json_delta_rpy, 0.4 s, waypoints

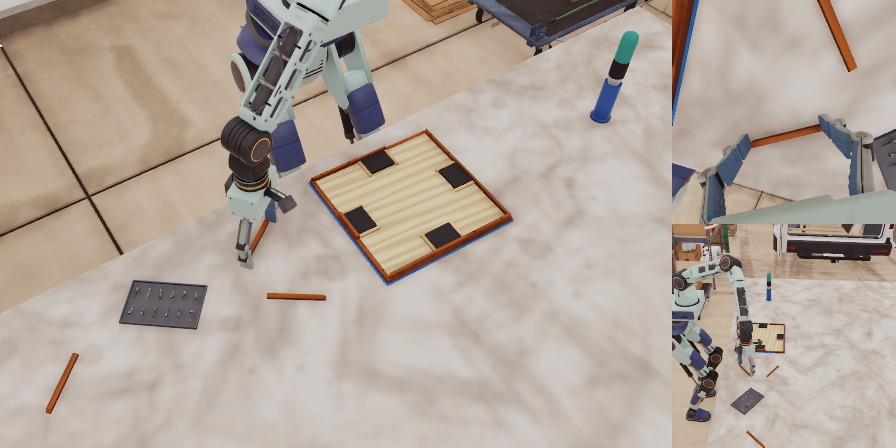R 416 -387 14, -3 -1 -100, 60 -80 -1, 113. Base. Camera 1209 -714 1099, -53 34 -78, 56 83 -1

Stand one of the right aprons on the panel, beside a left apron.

{"arm": {"position": {"x": 3.3, "y": 29.6, "z": 30.7}, "rotation": {"roll": 1.4, "pitch": -2.2, "yaw": 1.9}, "grip": 0.76}}
